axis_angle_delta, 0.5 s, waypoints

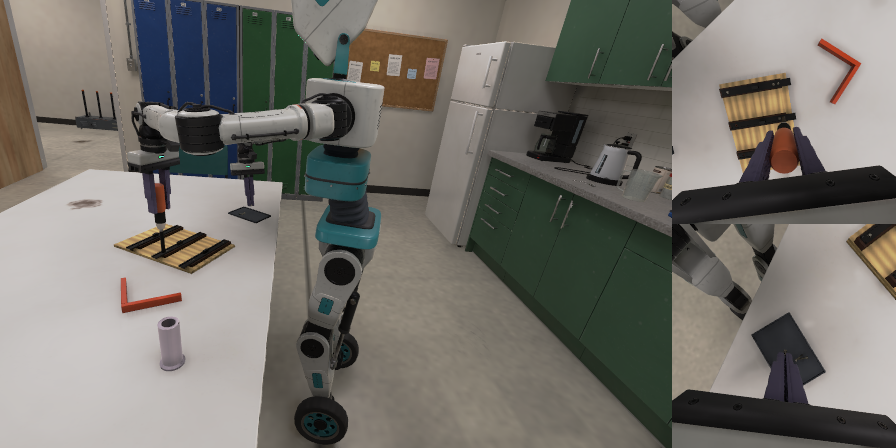R 413 -162 50, -17 16 -97, 84 53 -6, 2. L 514 274 173, 1 -1 -100, 23 97 0, 35. Base. Camera -106 1123 578, 11 -91 -40, -98 -16 11

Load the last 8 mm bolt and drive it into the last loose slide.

right position: -0.8 4.8 3.6; rotation: 0.86 0.46 -0.21 39.1; gripper: 0.0
left position: -0.1 0.1 -0.6; rotation: 0.55 0.77 -0.31 0.4; gripper: 2.5
base: 0.0 0.0 0.0
